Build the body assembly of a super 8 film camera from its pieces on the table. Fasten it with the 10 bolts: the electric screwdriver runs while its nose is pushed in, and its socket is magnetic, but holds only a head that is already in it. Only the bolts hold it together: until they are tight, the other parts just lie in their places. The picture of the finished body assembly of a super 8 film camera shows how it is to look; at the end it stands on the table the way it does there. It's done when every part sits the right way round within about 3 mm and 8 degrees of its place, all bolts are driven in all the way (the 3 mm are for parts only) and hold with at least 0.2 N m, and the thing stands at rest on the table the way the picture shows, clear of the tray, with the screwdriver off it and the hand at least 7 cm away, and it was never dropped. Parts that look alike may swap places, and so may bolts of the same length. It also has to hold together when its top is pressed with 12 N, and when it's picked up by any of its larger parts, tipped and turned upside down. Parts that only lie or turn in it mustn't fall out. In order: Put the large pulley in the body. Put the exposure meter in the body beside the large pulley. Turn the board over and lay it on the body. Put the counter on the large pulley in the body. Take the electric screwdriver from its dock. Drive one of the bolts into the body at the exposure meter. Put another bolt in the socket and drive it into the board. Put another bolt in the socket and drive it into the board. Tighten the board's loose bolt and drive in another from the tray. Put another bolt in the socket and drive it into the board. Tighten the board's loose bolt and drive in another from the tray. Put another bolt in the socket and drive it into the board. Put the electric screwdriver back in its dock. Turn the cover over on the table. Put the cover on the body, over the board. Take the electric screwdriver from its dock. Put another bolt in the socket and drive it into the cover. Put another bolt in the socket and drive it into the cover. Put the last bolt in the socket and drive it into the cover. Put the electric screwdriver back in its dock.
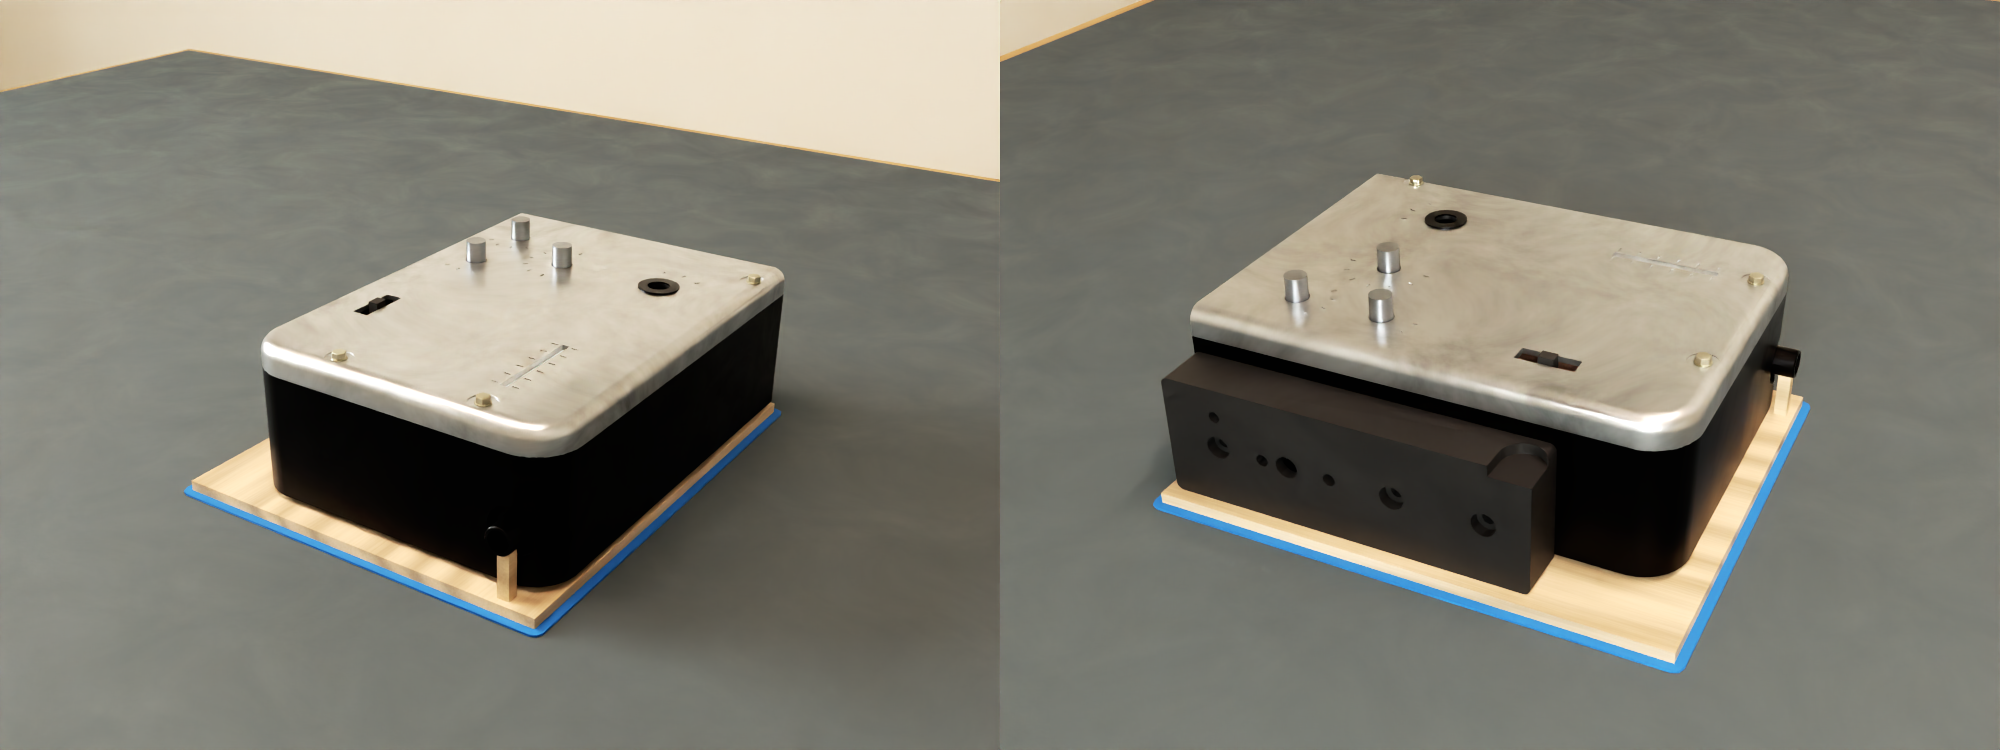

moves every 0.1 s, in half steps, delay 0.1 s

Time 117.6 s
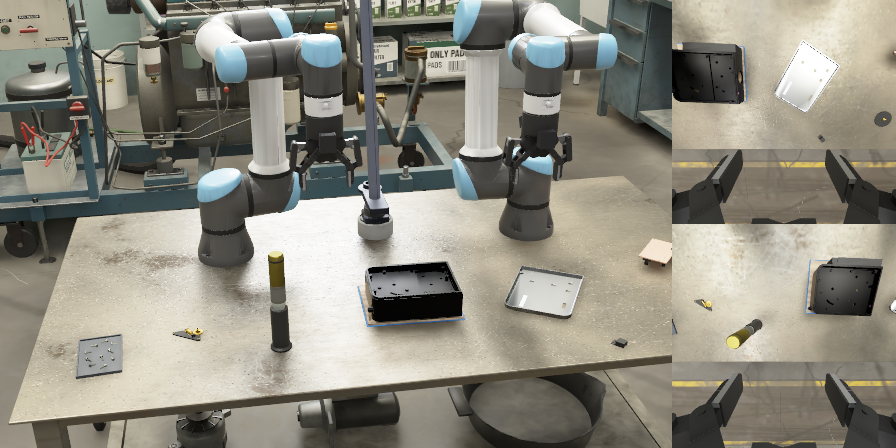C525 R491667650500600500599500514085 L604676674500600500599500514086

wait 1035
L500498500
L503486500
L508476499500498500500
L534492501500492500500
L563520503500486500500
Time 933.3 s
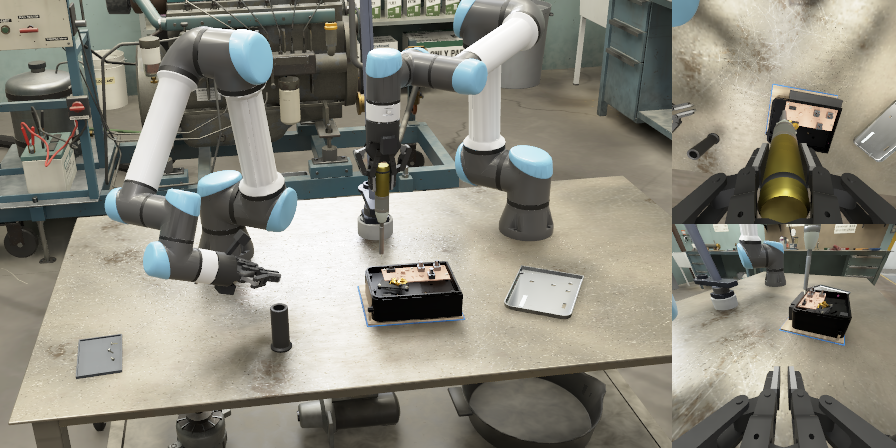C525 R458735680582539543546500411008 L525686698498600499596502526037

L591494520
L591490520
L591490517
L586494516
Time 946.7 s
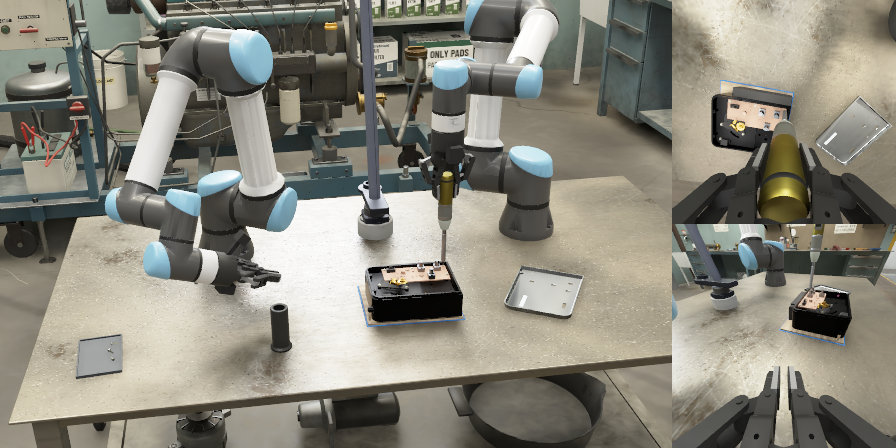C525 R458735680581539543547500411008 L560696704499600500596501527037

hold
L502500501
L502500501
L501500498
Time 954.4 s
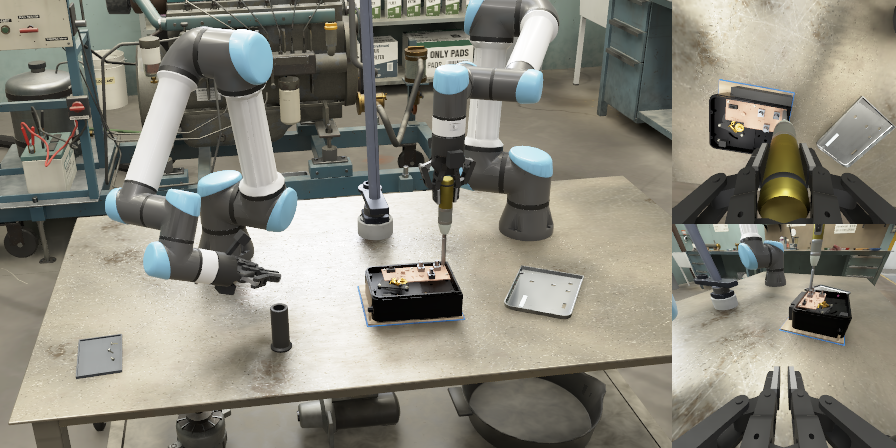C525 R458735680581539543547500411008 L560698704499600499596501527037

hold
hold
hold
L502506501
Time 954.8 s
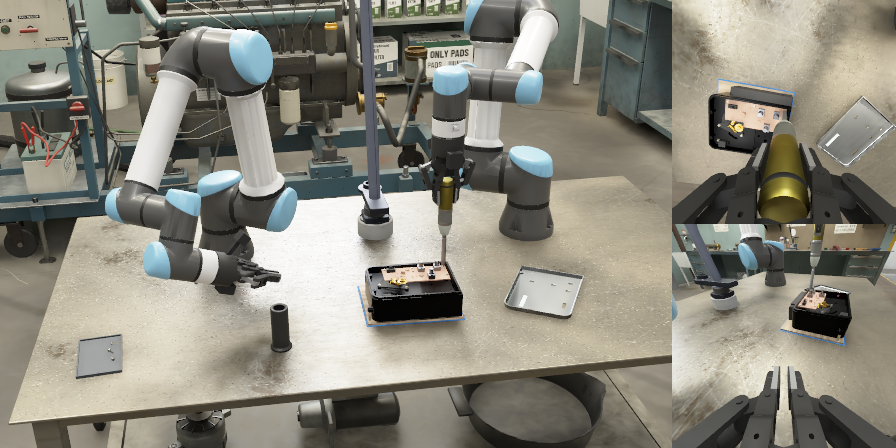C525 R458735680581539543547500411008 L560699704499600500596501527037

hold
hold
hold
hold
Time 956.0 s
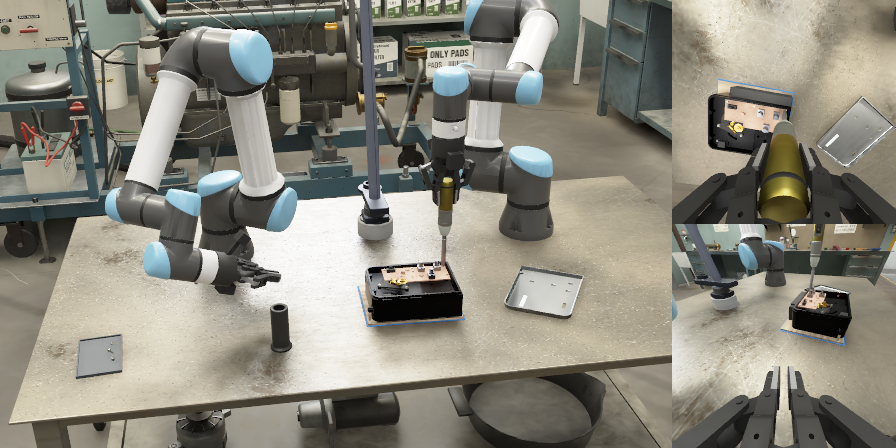C525 R458735680581539543547500411008 L560699704499600500596501527037

L502506501
hold
hold
hold
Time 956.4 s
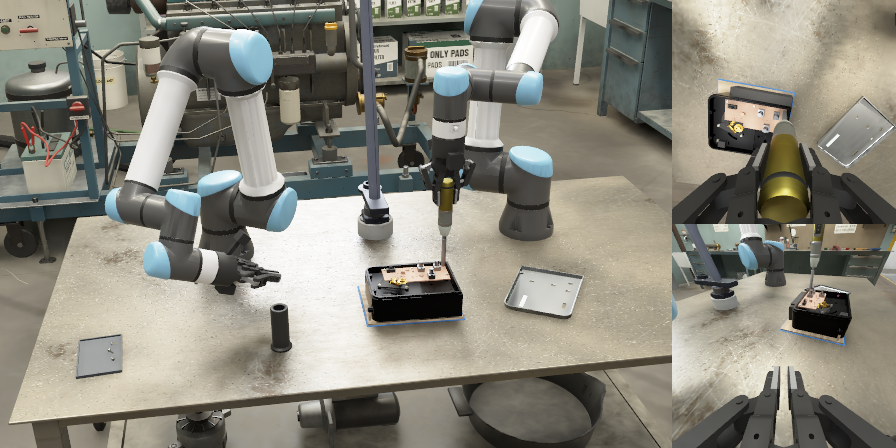C525 R458735680581539543547500411008 L560699704499600499596501527036

hold
hold
hold
L500508500
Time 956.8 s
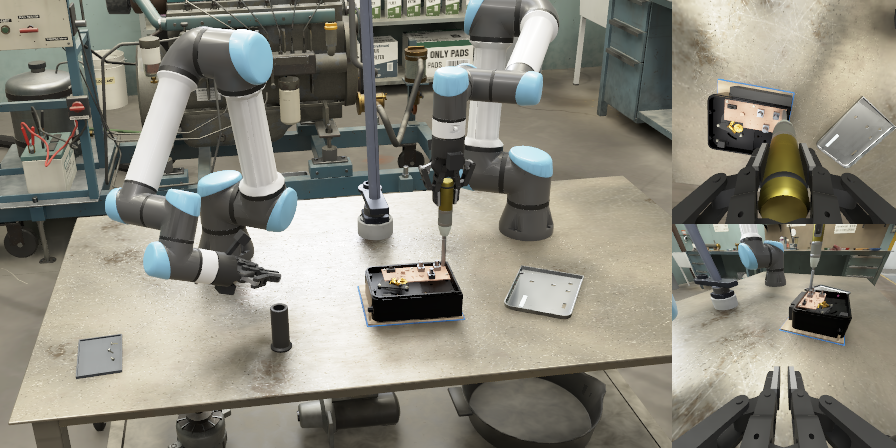C525 R458735680581539543547500411008 L560699704499600499596501527036

hold
hold
L500504503
hold
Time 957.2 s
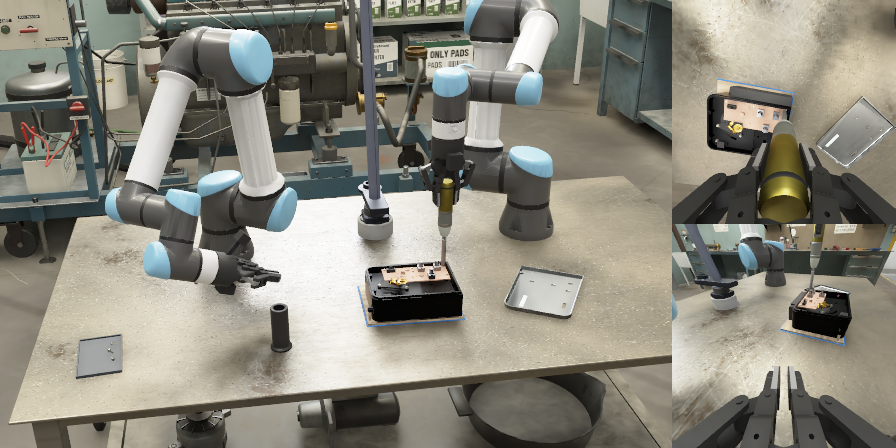C525 R458735680581539543547500411008 L560699704499600500596501527036

hold
L500506500
hold
hold
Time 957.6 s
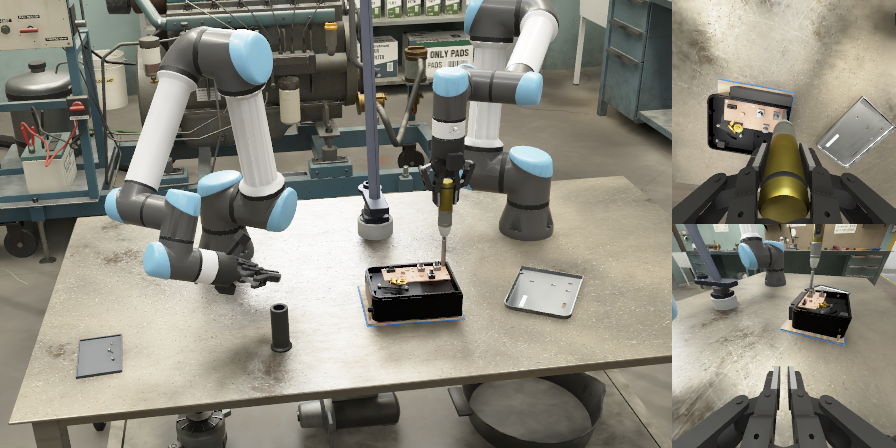C525 R458735680581539543547500411008 L560699704499600500596501527036

L502506501
hold
hold
hold
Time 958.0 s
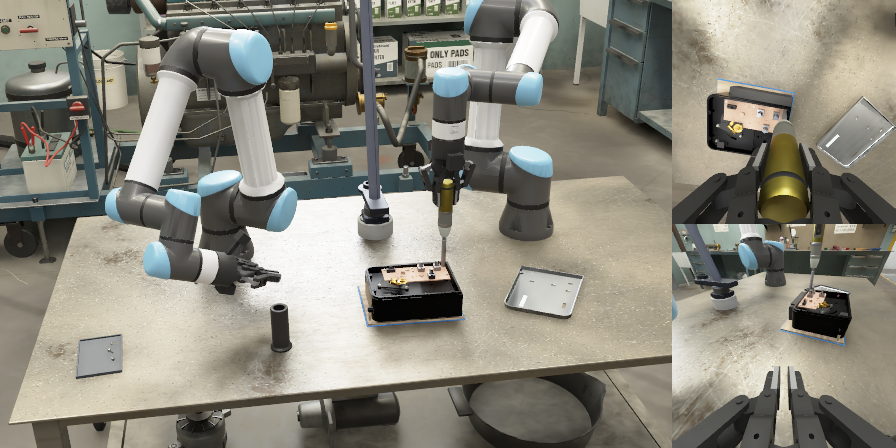C525 R458735680581539543547500411008 L560700704499600500596501527036

hold
hold
hold
hold
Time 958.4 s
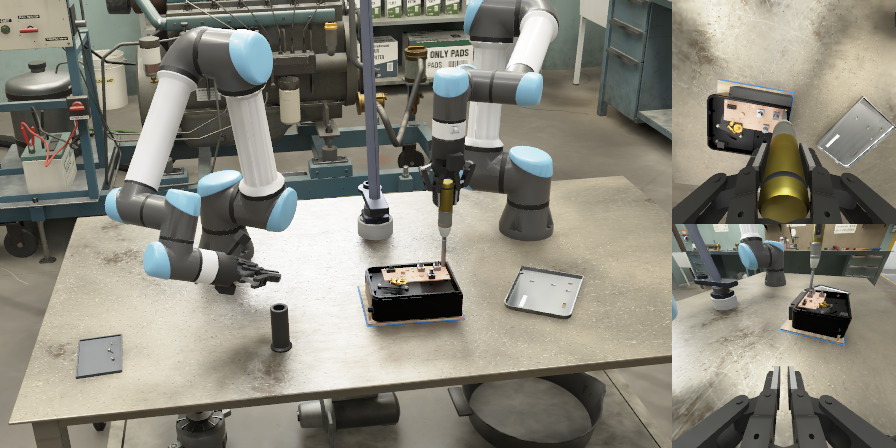C525 R458735680581539543547500411008 L560700704499600500596501527036

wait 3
L500500503
L500490503
L500474503
L500456500
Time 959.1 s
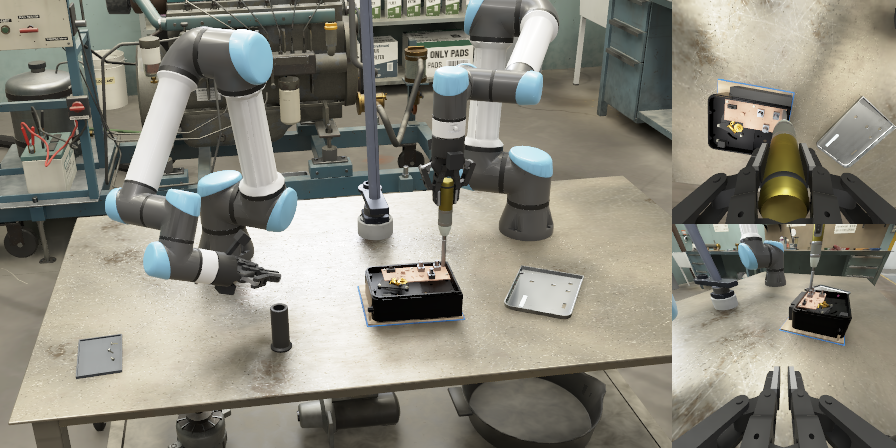C525 R458735680581539543547500411008 L560698704499600499596501527036

L501450498
L500460500
L500476500
L500490500
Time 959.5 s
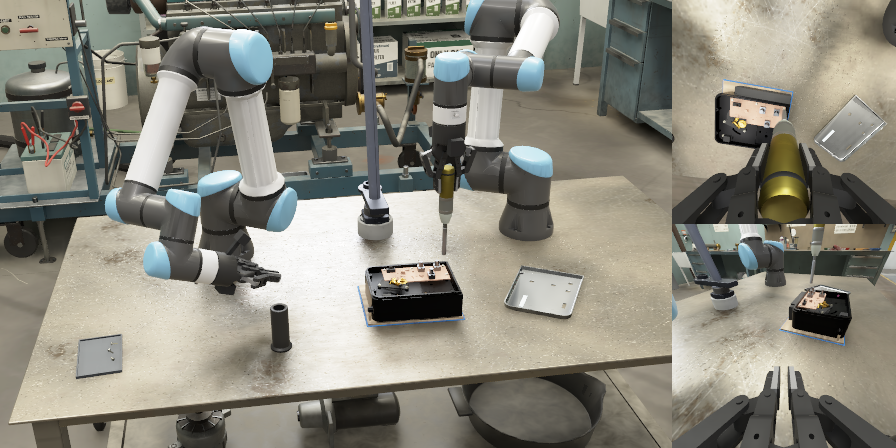C525 R458735680581539543547500411008 L560690704499600500596501527036

hold
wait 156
L500496500500500500490
hold
L500498500
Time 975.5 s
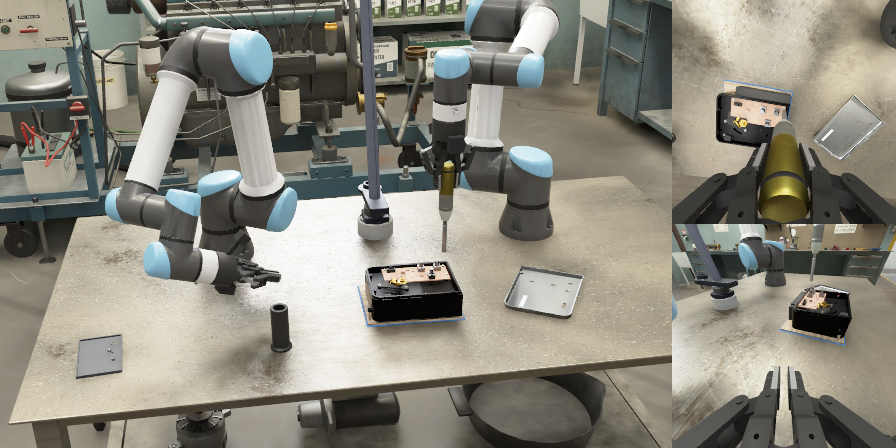C525 R458735680581539543547500411008 L560689704499600500596501527036

hold
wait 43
R500490500 L496488499
R501474498 L490476497
R507454488502496494500 L470476487500504500500
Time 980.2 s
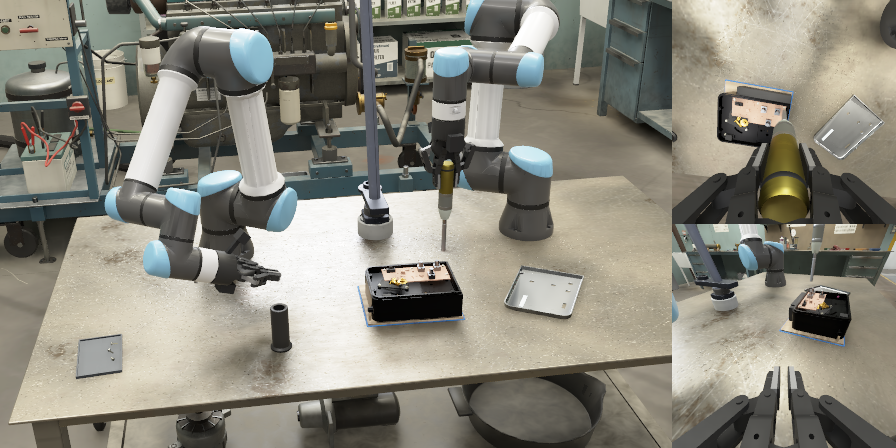C525 R459732680581539543546500411008 L559687704499600500596501527036

R515436474508492486500 L444486472500510500500
R524426463513488480500 L424496464500512500500
R530422455514486475540 L415498462500512500500
R533424450516486472540 L414500461499512502500
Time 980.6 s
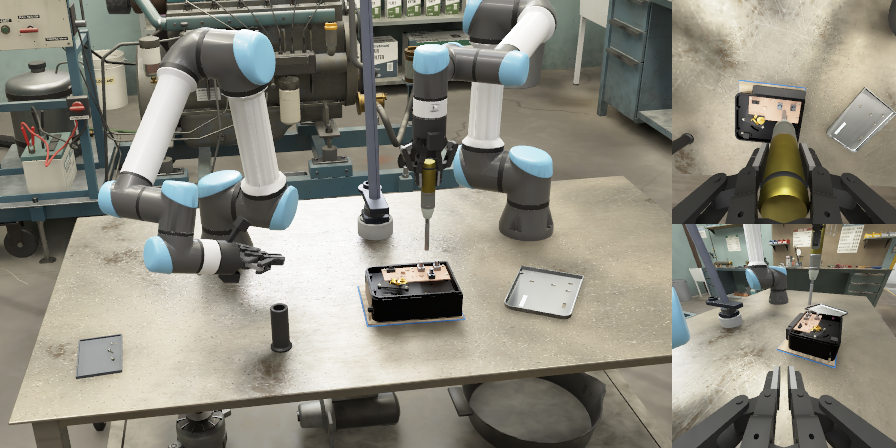C525 R463717673582526552554500416022 L544685697500600500598500519036

R533426450518488473534 L415502462500514503500
R531432453518490476500 L415502462500514503500
R530442458516494479500 L417502461499514502500
R526460467512496484500 L418502459499512502500
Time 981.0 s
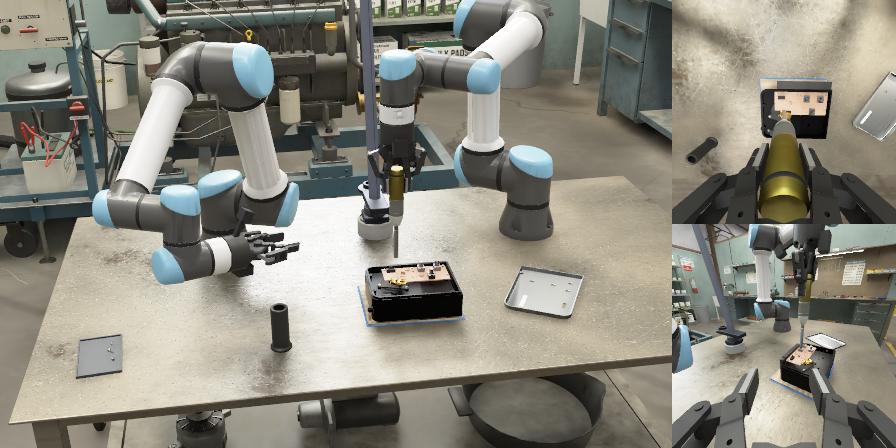C525 R470702663580508560560500420056 L526686689500600500600500508036

R519472479510498487500 L418504459502512501500
R510486490 L416502458500514503500
R504494495 L415502457499514502500
L416500458499512502500
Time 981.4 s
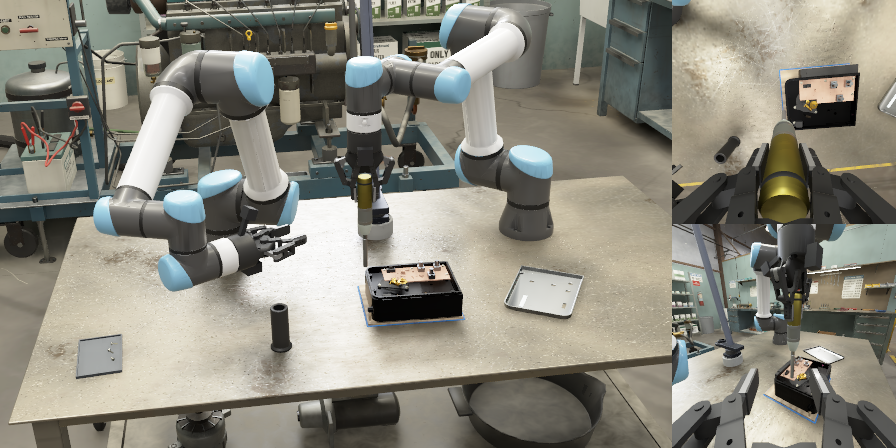C525 R473698660579502561561500421056 L507687680500600500600500499036

R500502500501500498500 L419500458500512500500
L425500463499512502500
L436500468499510502500
L451500478500508503500
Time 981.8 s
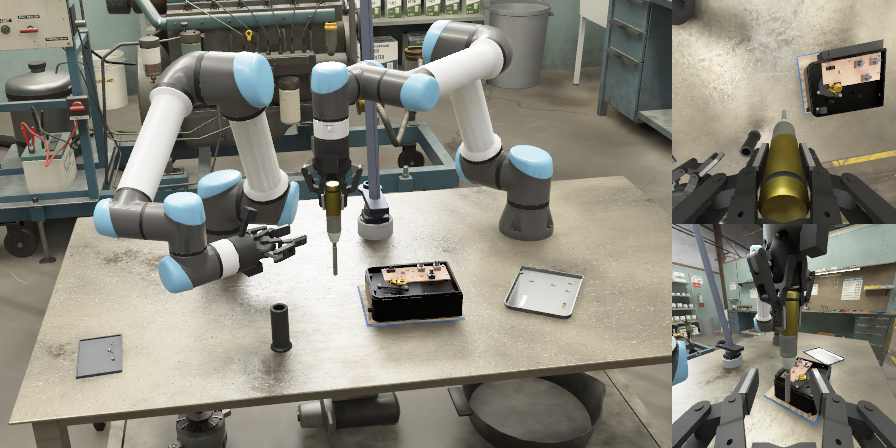C525 R473698660579501561561500421056 L491687672500600500600500490036

L468500486502506501500
L485500493
hold
L500498500
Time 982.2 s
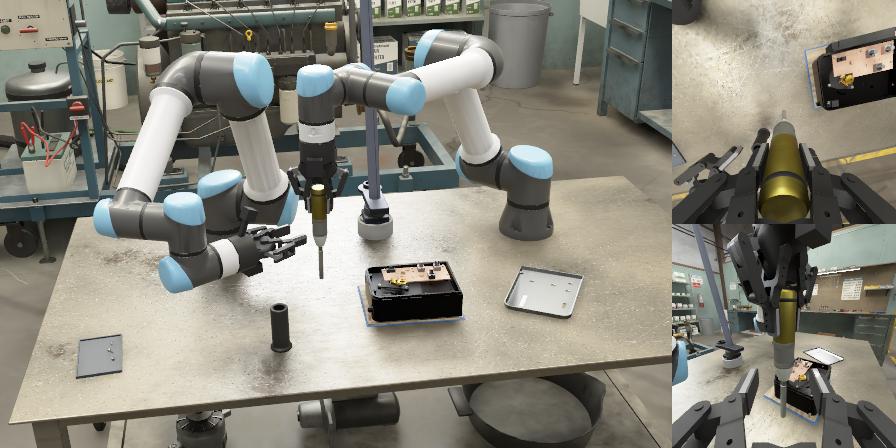C525 R473698660579501561561500421056 L486687670499600501599501487036

hold
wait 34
R508500506
R519502517
R532504527
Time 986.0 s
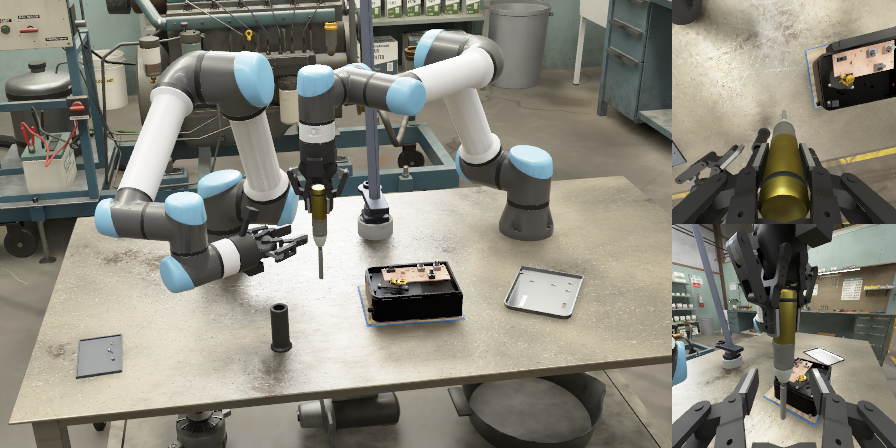C525 R475699662579501561561500421056 L487687670499600501599501487036

R540504533
R543502536
R543502536
R536500528
